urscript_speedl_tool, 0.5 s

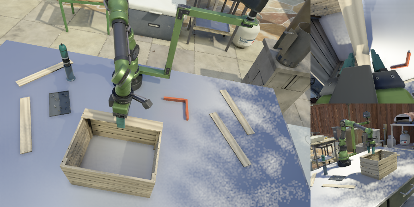R -45 643 439, 0 100 0, 13 0 99, 51. Camera 840, 9 77 63, 99 -12 0

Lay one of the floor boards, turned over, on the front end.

speedl(in_tool([0.000, 0.000, -0.018, 0.00, 0.00, 0.00]), a=5)
rq_move(116)
